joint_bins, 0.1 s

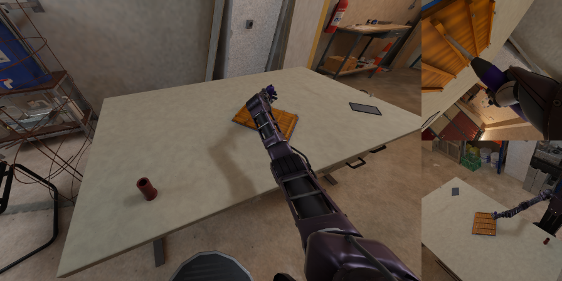R joints 57 19 -24 59 -26 -59 -37, 716 -363 163, 23 -96 -17, 94 27 -19, 0, tips 13 44 99, 19 46 102, 4 29 99, -10 41 102, -22 38 89. Torso joints 551. Base. Head -5 45. Camera 131 -9 514, 70 -6 -71, -9 -100 0

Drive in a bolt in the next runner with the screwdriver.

128 128 128 128 128 128 128 0 128 128 128 128 128 128 128 128 128 128 128 128 128 128 128 128 128 128 128 128 128
